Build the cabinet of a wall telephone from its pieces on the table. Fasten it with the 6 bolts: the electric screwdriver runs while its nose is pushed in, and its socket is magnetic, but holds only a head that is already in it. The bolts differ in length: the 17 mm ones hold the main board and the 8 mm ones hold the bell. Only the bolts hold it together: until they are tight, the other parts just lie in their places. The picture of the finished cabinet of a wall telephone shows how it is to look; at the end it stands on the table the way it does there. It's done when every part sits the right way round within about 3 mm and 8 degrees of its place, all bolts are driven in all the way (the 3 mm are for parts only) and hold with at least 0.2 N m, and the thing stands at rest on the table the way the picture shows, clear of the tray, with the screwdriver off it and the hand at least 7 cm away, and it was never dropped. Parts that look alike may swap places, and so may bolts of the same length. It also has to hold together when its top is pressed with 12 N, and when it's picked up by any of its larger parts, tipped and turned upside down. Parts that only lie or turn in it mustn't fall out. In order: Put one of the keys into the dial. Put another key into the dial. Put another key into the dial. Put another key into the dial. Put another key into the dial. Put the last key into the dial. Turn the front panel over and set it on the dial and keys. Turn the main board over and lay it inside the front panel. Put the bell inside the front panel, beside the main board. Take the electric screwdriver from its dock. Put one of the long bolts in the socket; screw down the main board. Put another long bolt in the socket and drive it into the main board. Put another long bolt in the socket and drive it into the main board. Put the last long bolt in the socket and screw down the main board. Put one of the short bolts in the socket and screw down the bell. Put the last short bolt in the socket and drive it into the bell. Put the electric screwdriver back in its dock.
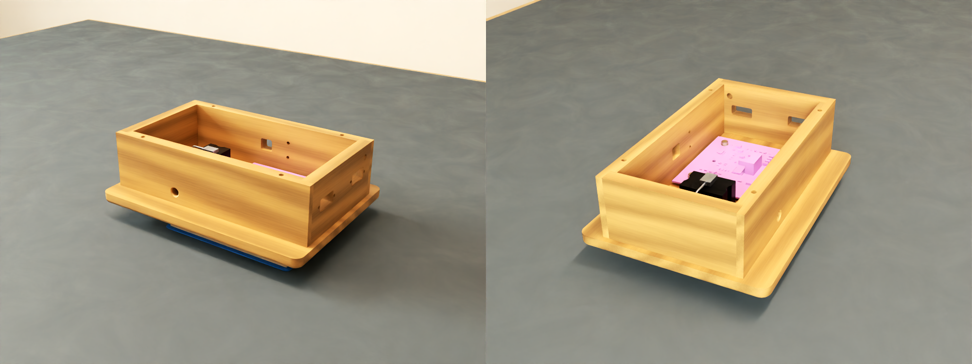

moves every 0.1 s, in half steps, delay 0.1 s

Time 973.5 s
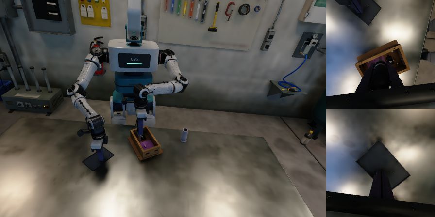C534 R431714424499600500495500600002e385644484 L482681450501600500478500598034e536624500

hold
hold
hold
hold
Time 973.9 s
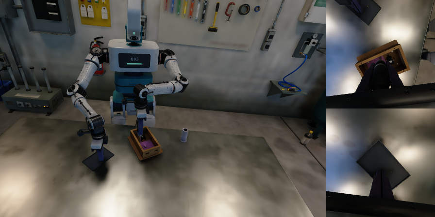C534 R431714424499600500495500600002e385644484 L482681450501600500478500598034e536624500

hold
hold
hold
hold
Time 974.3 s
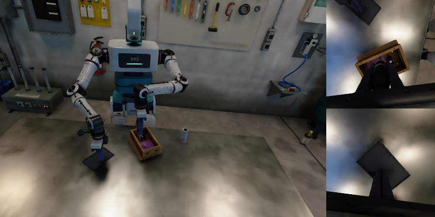C534 R431714424499600500495500600002e385644484 L482681450501600500478500598034e536624500

hold
hold
hold
hold
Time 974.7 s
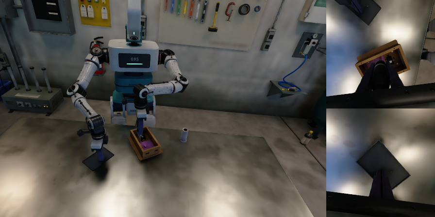C534 R431714424499600500495500600002e385644484 L482681450501600500478500598034e536624500

hold
hold
hold
hold
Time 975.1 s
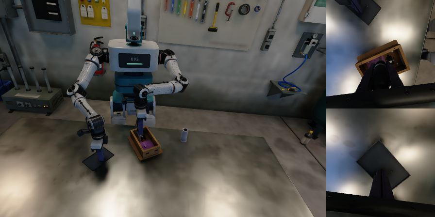C534 R431714424499600500495500600002e385644484 L482681450501600500478500598034e536624500

hold
hold
hold
hold
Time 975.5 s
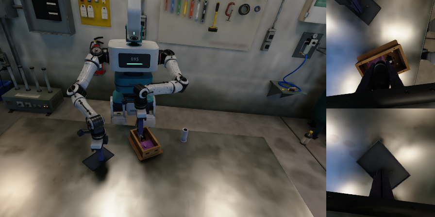C534 R431714424499600500495500600002e385644484 L482681450501600500478500598034e536624500

hold
hold
hold
hold
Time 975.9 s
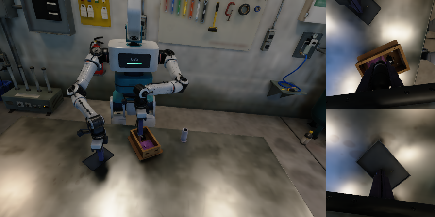C534 R431714424499600500495500600002e385644484 L482681450501600500478500598034e536624500

hold
hold
hold
hold
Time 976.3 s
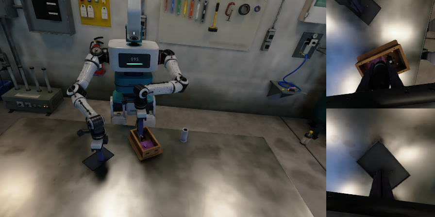C534 R431714424499600500495500600002e385644484 L482681450501600500478500598034e536624500

hold
hold
hold
hold
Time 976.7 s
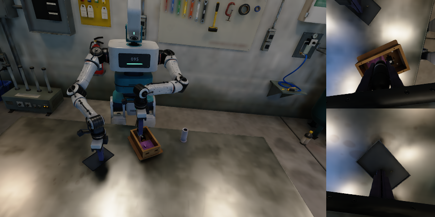C534 R431714424499600500495500600002e385644484 L482681450501600500478500598034e536624500

hold
hold
hold
hold
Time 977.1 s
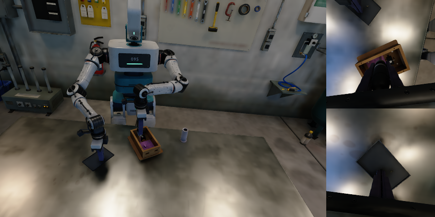C534 R431714424499600500495500600002e385644484 L482681450501600500478500598034e536624500

hold
hold
hold
R500496500500498500500 L499506498
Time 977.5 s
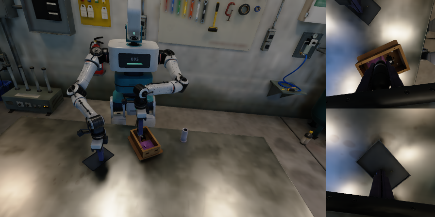C534 R431714424499600500495500600002e385644484 L482681450501600500478500598034e536624500

R499476503497492502500 L500482500
R502458506492482503500 L500452500
R506464513484464505500 L499420503498500501500
R509476518478448510500 L497406502500498507500e511442495
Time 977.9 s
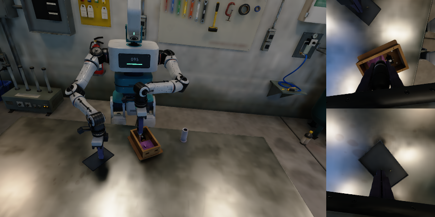C534 R431710425498600497488503599002e382643484 L482676450501600500478500598034e537622500

R510484520476444511500e458496513 L490422499501496523500e528454503
R509482518476444511500 L486444493503494538500
R511482517475444513500 L482464490506492546500
R510486520476444515500 L481480489505490549500
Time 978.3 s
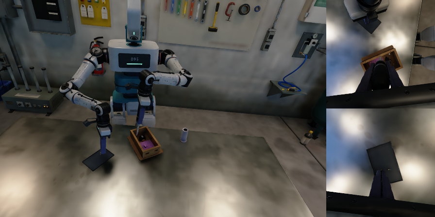C534 R433705429496597477449518584002e373642487 L480660450485599501476496597034e542615500

R511484517476446518500 L480484487502490548500
R511482517475446521500 L481484489502492548500
R514480517476448522500 L482484490505492549500
R512480519476450525500 L482492490505492544500
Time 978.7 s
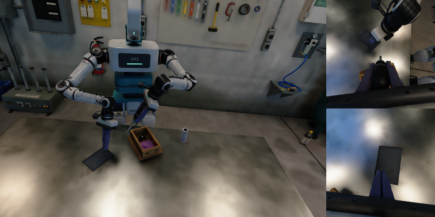C534 R436700433497589455414521546002e366640489 L475655447446584502474481595034e551627506

R509478518475450528500 L477506493502494529500
R507478519474452531500 L477516498501496516500
R509480518474456533500 L486510500
R512480519473458536500
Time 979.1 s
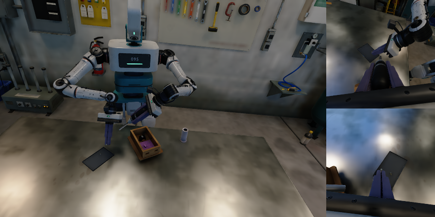C534 R437696437499580440401508513002e364638489 L471657446430572501474474593034e551633508

R512478519474458538500
R510476520474460541500
R508476521475462542500
R511476521473464543500
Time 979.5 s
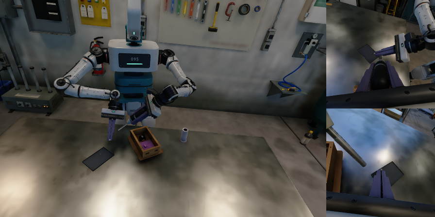C534 R440691441499566425404478482002e366637487 L470657446430572501474474593034e551633509

R511476521473466543500
R510478520475468539500
R511482517480474532500
R508488512485482524500
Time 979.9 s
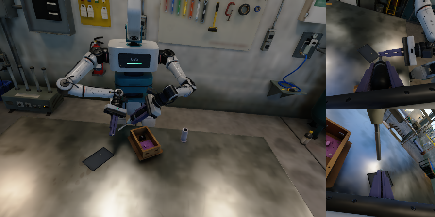C534 R442686445502550413424445466002e370635484 L470657446430572501474474593034e551633509

R503494505491492513500
hold
R500500500
hold
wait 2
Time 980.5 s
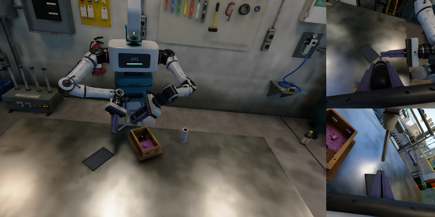C534 R443685447504544410433434465002e372634483 L470657446430572501474474593034e551633509

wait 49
R507494500
R514488500
R517484501
R517482501
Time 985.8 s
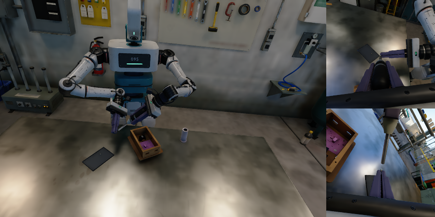C534 R445683447504544410433434465002e374634483 L470657446430572501474474593034e551633509

R514484500
R512488500
R509490499
R504494500
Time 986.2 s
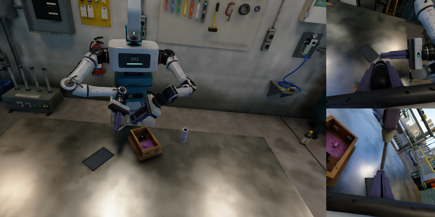C534 R448680447504544410433434465002e377633481 L470657446430572501474474593034e551633509

R502498503
R502498503
R501498502
R500498500
hold
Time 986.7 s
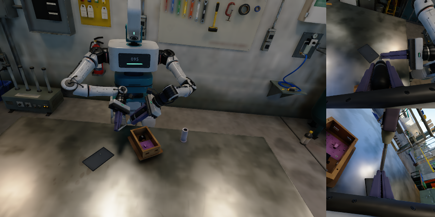C534 R448679447504544410433434465002e377633481 L471657446430572501475474593034e551633509

R502496499
R502498499
R502500499
L498500501
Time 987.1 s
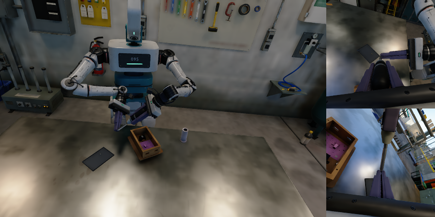C534 R448679447504544410433434465002e377633481 L471657446430572501474474593034e551633509

R501500502
R502500503
hold
R501498502500498500500
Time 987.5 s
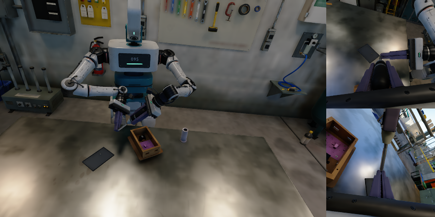C534 R448679447504544410433434465002e377633481 L471657446430572501474474593034e551633509

hold
hold
hold
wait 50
R502498499 L497498499506494501500
